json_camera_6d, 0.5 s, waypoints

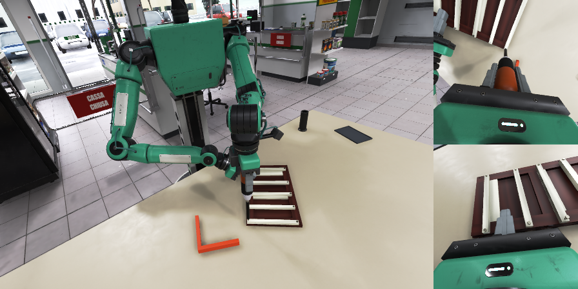R 155 132 904, 89 42 16, -11 56 -82, 0. L 91 112 625, 11 83 54, 10 53 -84, 36. Base. Camera 643, -11 -83 -55
{"right": {"position": [0.155, 0.132, 0.904], "rotation": [0.432, -0.719, -0.545, -0.113, 0.556, -0.823], "gripper": 0.000}, "left": {"position": [0.091, 0.112, 0.625], "rotation": [0.989, -0.146, 0.026, 0.101, 0.533, -0.840], "gripper": 0.036}, "base": [0.000, 0.000, 0.000]}

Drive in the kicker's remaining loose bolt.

{"right": {"position": [0.148, 0.152, 0.918], "rotation": [0.483, -0.690, -0.539, -0.117, 0.559, -0.821], "gripper": 0.000}, "left": {"position": [0.091, 0.115, 0.626], "rotation": [0.989, -0.146, 0.027, 0.101, 0.534, -0.839], "gripper": 0.026}, "base": [0.000, 0.000, 0.000]}
